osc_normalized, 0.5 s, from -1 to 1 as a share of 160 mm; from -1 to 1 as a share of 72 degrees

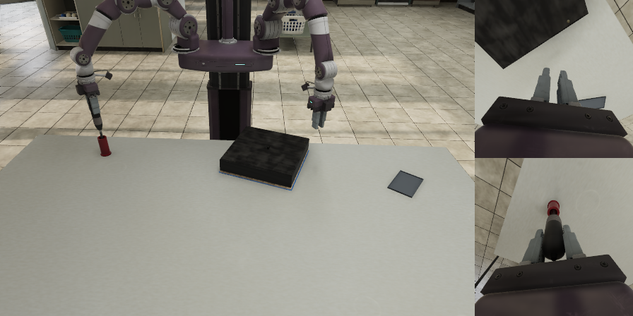R 366 -536 229, 0 0 -100, 74 67 0, 35. L 421 396 213, 0 0 -100, -50 87 0, 18. Base. Camera 1644 138 877, -82 -4 -56, -5 100 0

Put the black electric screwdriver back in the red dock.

[0.003, -0.006, -0.285, 0.000, 0.000, 0.000, 0.47, 0.001, -0.002, 0.001, 0.000, 0.000, 0.000, 0.62, 0.000, 0.000, 0.000]
